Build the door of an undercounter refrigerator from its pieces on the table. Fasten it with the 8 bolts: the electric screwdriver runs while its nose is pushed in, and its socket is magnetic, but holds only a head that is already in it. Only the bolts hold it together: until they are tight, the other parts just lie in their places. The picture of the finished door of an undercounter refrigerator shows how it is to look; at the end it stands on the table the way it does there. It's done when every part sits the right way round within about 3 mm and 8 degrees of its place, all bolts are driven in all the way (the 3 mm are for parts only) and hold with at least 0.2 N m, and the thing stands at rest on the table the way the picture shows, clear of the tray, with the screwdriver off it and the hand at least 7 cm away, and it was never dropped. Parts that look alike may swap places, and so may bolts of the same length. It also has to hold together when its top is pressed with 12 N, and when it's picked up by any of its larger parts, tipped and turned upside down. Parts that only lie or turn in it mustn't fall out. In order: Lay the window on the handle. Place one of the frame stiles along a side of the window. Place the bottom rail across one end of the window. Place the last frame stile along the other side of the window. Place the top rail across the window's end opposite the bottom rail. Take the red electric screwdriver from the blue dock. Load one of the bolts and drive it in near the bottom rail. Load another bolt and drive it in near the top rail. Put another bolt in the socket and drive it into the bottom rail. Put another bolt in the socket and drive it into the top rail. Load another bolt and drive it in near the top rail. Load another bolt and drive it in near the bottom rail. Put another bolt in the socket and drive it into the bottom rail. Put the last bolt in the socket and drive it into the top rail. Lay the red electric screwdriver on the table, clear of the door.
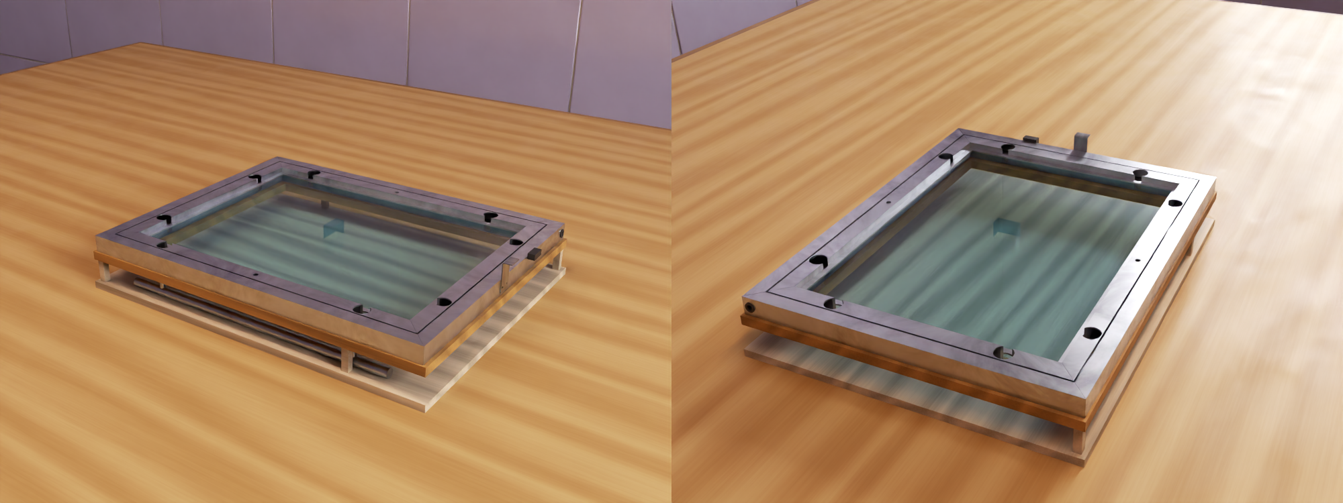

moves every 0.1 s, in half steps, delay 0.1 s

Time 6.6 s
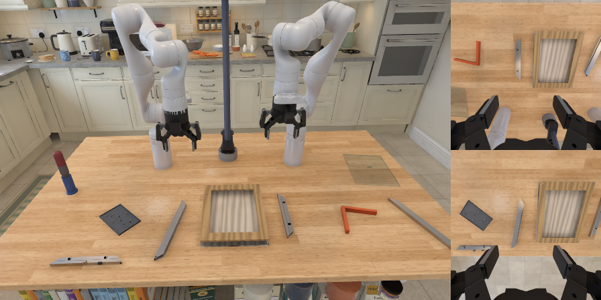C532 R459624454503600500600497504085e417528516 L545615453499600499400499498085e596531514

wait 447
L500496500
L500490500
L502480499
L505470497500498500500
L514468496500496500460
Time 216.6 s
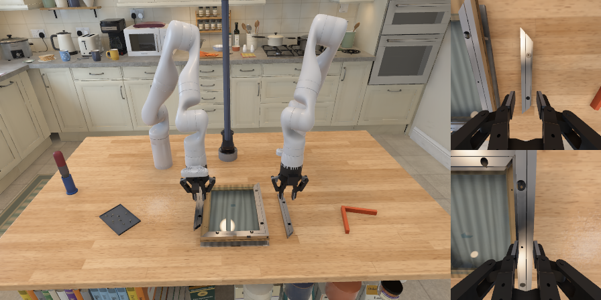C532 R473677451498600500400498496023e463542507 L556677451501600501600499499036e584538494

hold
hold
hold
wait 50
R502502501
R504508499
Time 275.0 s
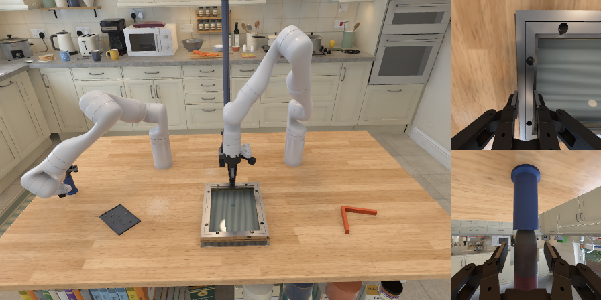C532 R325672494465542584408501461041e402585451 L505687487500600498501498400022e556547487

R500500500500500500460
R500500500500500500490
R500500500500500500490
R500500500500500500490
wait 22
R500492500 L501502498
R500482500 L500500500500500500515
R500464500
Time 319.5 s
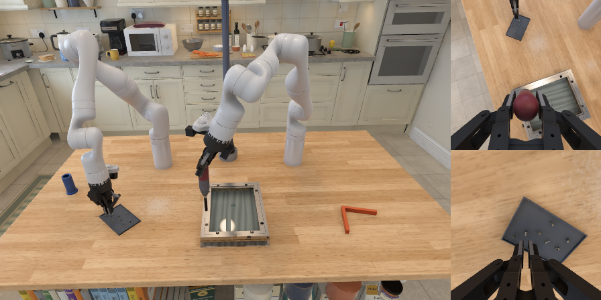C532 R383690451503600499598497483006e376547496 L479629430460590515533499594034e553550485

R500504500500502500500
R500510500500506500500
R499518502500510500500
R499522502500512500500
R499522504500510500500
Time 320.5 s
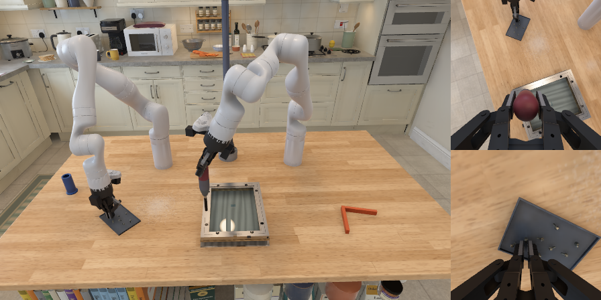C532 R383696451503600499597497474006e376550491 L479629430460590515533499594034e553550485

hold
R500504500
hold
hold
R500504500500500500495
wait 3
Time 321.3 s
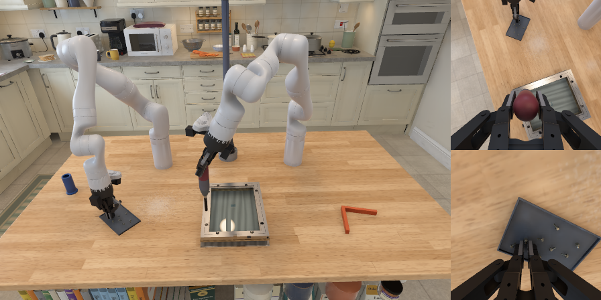C532 R383697451503600499597497474002e376550491 L479629430460590515533499594034e553550485

hold
hold
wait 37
R500498500 L499494502
R500492500 L496490507500502500500
R502478501 L486484519500504500500
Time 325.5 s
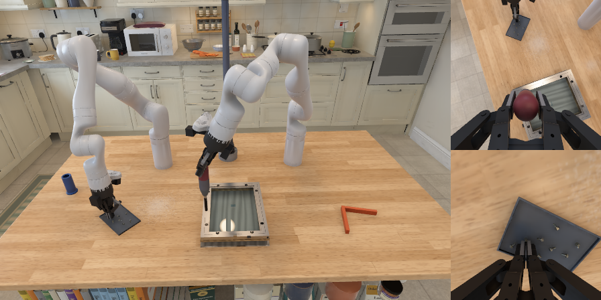C532 R383697451503600499597497474002e376550491 L479628431460590515533499594034e553550486

R506464502504502499500 L473482536500508500500
R516458503511508497500 L459480552500510500500
R532456505519514493500 L447484565500514500500
R549462511529518488500e513506479 L440490574500516500500
R565472513536520484500 L440498576500516500500
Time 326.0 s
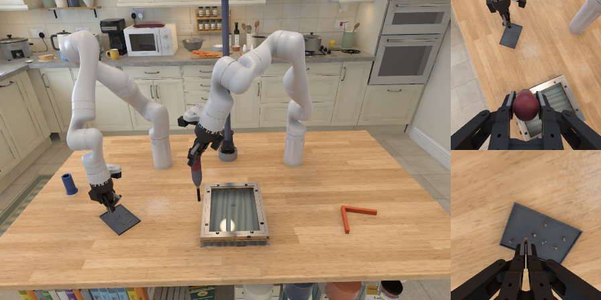C532 R388687452506600508594497467002e379547493 L469624443461590519542499591034e548548491

R574484516541524481500 L443502571500516500500
R585490517544526478500 L446508567500516500500
R591492517547528475500 L452516563500514500500
R599494519551528469500 L462524551500510500500
R602496520552528466500 L470528537500508500500
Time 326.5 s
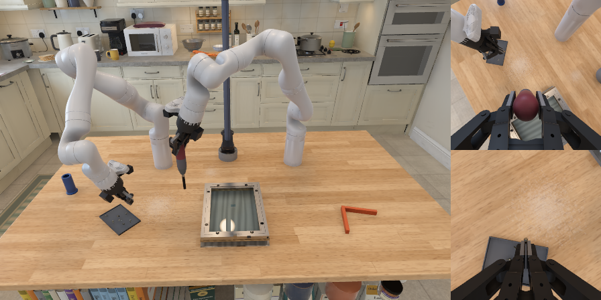C532 R409682456529587540584497445002e377561477 L455627461464590524554499584034e541548496

R604500521549528461500 L483528522
R609502520546528459500e465604442 L492526512
R607506518542528458500 L499518504
R604508517538526457500 L500510500
R585510515531524461500
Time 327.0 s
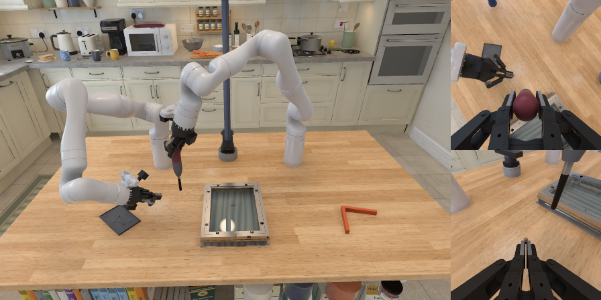C532 R436682461564551557567498426002e368587462 L452634465465590525556499583034e539549496

R569510513522520467500 L500500500500502500500
R548508508515514479500
R530508505510508488500 L500498500500500500500
R512504502504504493500
R504504501
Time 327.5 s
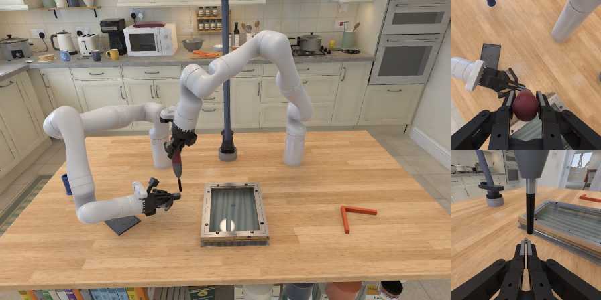C532 R449684463580527554557497418002e363602459 L452635465465590525557499582034e539549496

hold
hold
hold
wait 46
R500498500502500501500
R501496498511500503500
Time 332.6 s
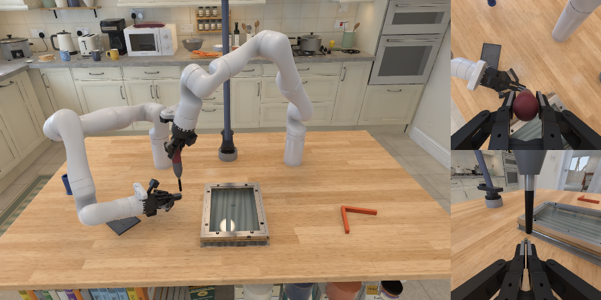C532 R449684463580525554557497418002e362603459 L452634465465590525556499583034e539549496

R502494499521500506500
R504490499533500510500e529512480
R502486499534502510500
R501486496525502508500
R501492498511500503500
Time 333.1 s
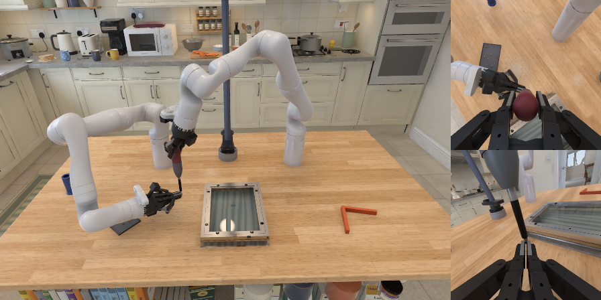C532 R450681462579518559555521419002e368605456 L452634465465590525556499583034e539549496

R502494501504500501500
R499494502
hold
R497496503499500498500
R499498504493504494500 L500502500500494500500
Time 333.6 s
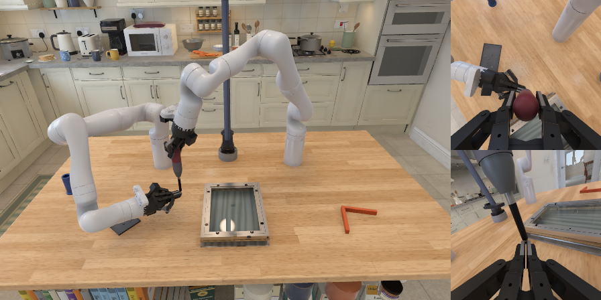C532 R450680462579518559555522420002e368605456 L452634465465590525556499583034e539549496

R499498504488510490500 L500502500500486500500
R499498502486518490500 L499500498500474500500
R499498502488522492500 L499502498499464498500
R499498502493526496500 L499502498499460498500
R499498502498526499500 L501500498499460498500
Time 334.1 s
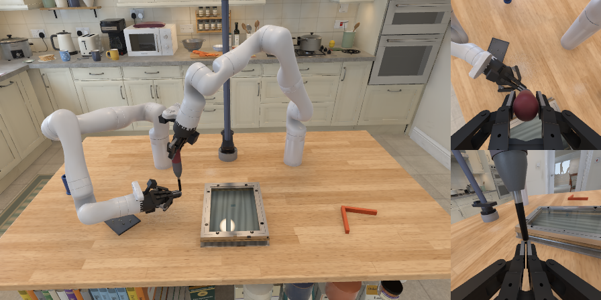C532 R450681463588517544542511410002e357603463 L451634465460590516534498594034e542544502

R499498502498526499500 L501500498498460499500
R499496502496526499500 L500500500496460499500
R499496502499526498500e461492540 L498500499499462498500
R499498502501524498500 L500500500499464498500
R499500502498522499500 L500502500498468499500
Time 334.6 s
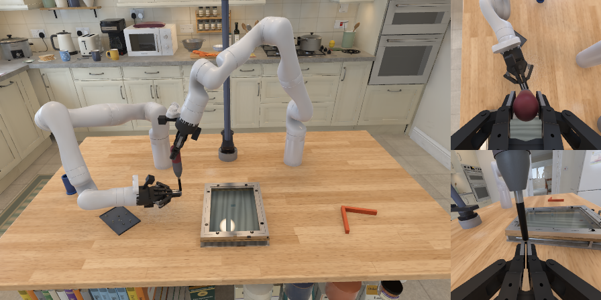C532 R450681464596517521520509402002e346601474 L451634464457590502499498600034e543539512

R499498502494518498500 L499500502498476499500
R501498498490502497500 L498498499499496498500
R499500496489488497500 L499500502498518499500
R499500496486480498500 L502500501500528500500
R499498498488484498500 L502498499502524501500
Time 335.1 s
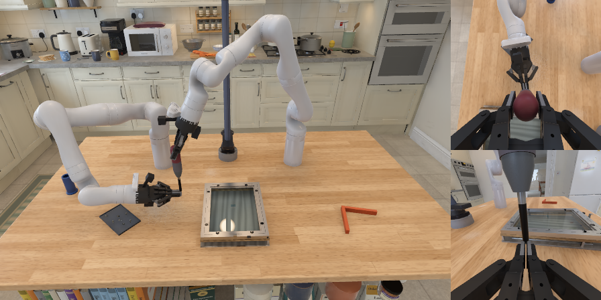C532 R450680464596517520520500402002e344602475 L451634465457590500500500600034e543539513

R501498498492494498500 L503498497502508501500
R500498500498504499500 L501500498500494500500
R500496500501506498500
hold
R500498500
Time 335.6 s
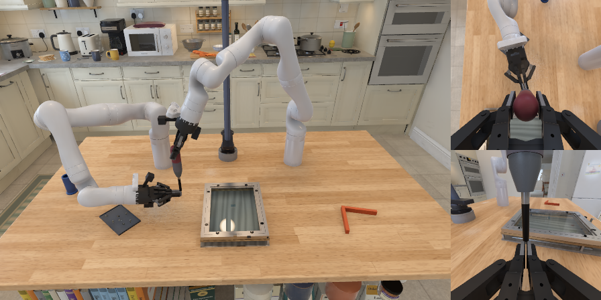C532 R450680463596517520521497402002e344601476 L451634464457590501502500600034e543539512

hold
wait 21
R498498499498500506500
R496496499493498531500 L500500500500504500500
R494494498486494554500 L500500500500508500500
R495494496488488547500 L500498500500516500500
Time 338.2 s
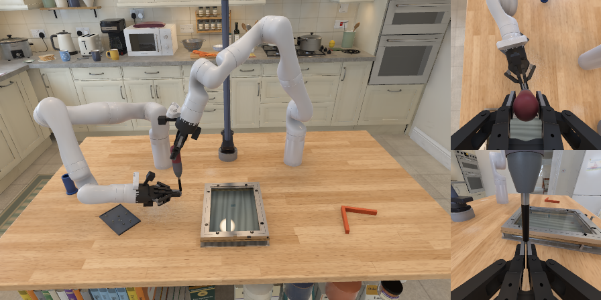C532 R450680463593532520522496403002e352584477 L452634464457590502504499600034e543539511

R497498497493482523500 L499500502500526500500
R497500495499478504500 L500502500500532500500
R499500496500476500500 L502500499502536501500
R501502498500474500500 L502502501502538501500
R501500496500474500500e538512463 L504500501502538501500
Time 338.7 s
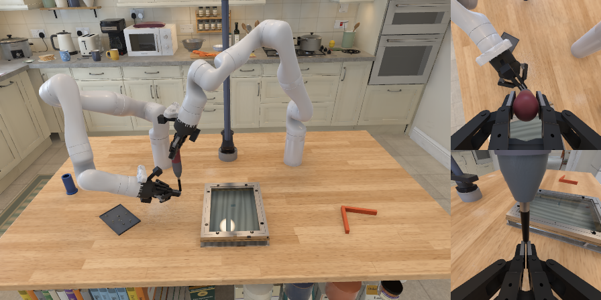C532 R449679463581547534540496408002e363579471 L451634465459590513530500596034e542543503

R501498496501476498500 L502498501500536500500
R503500497501478498500 L502500501500534500500
R501500498500480500500 L502500501502532501500
R502500499500480500500 L502500501502528499500
R500498500500492500500 L502498499500512500500
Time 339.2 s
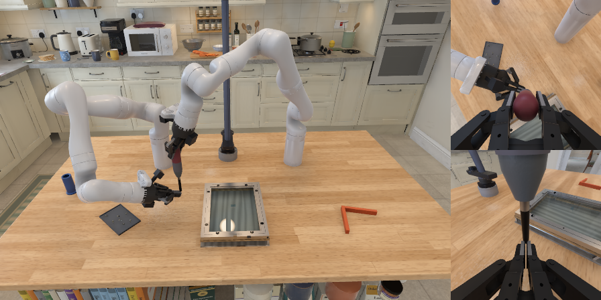C532 R450679462573547550558496419002e371582463 L452634465465590525558499582034e539550495

R499496502501504498500 L500500500500492500500
R498496501500510500500 L500498500500486500500
hold
hold
L500500500
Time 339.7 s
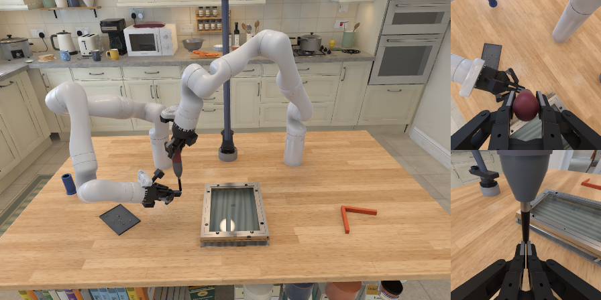C532 R450679462573547549557496418001e370581465 L452634465465590524556499583034e539548496

hold
hold
hold
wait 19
R500502500
R500510500504500495500
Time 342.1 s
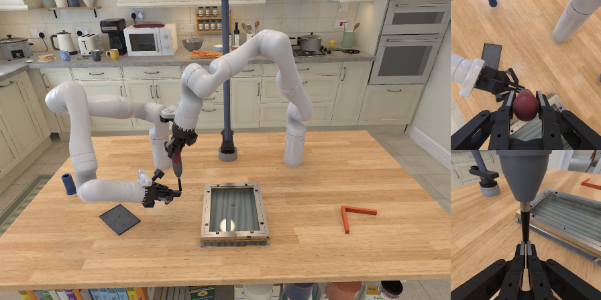C532 R450679462573547549557496418002e370581465 L452634465465590525556499583034e540548496

R499518504510500486500
R498522506515500477500 L498496499500502500500
R500524508518498474500
R500516506517498478500
R501508504508500488500 L499500502
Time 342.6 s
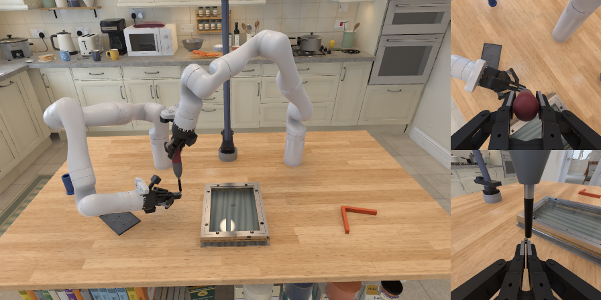C532 R449683463579529554557497418002e364600459 L452634465465590525556499583034e539549496

R500504500501500496500
R502502501
hold
hold
hold
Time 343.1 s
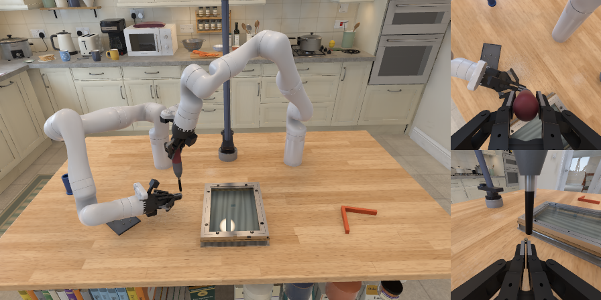C532 R450684463580525554557496418002e364602459 L452634465465590525556499583034e539549496

hold
hold
hold
hold
hold
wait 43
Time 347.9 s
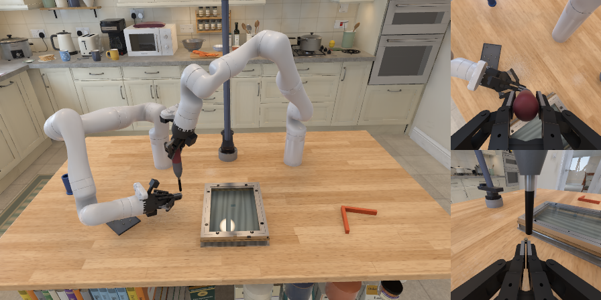C532 R450684463580526554557496418002e364602459 L452634465465590525556499583034e539549496

R500498500502500501500
R500496500511500503500
R501494498524502505500
R503490497536502507500
R503486497539502508500
R502488499527500506500
